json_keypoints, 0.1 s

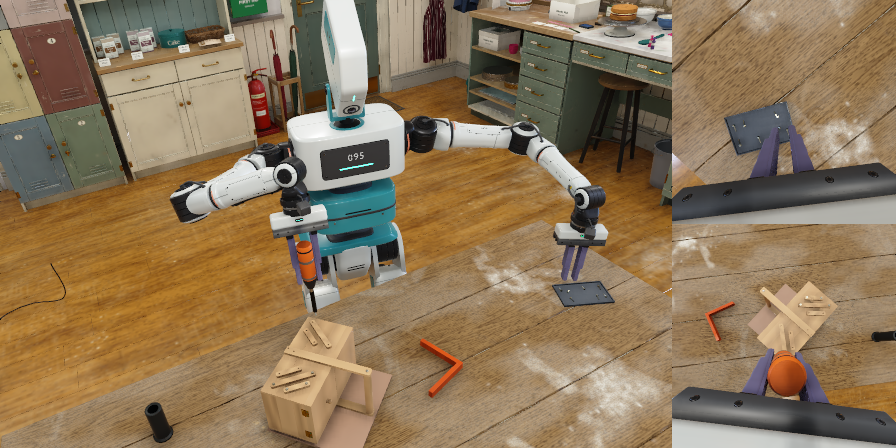R 474 -219 1071, 25 1 -97, -6 -100 -3, 37. L 441 549 837, 3 -7 -100, -32 -95 6, 18. Base. Camera 1455 -338 1854, -82 16 -55, 25 97 -8
{"right": {"points": [443.6, -220.2, 1187.4, 475.7, -190.5, 1072.1, 472.4, -247.2, 1070.6]}, "left": {"points": [437.4, 557.2, 957.0, 434.8, 530.6, 838.4, 446.9, 566.8, 836.2]}, "base": [0.0, 0.0, 0.000]}

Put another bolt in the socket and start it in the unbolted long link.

{"right": {"points": [440.8, -223.4, 1179.9, 471.8, -214.4, 1063.9, 470.7, -234.8, 1063.8]}, "left": {"points": [433.1, 593.7, 947.1, 430.0, 572.6, 827.5, 439.0, 609.9, 826.8]}, "base": [-0.1, 0.0, 0.000]}
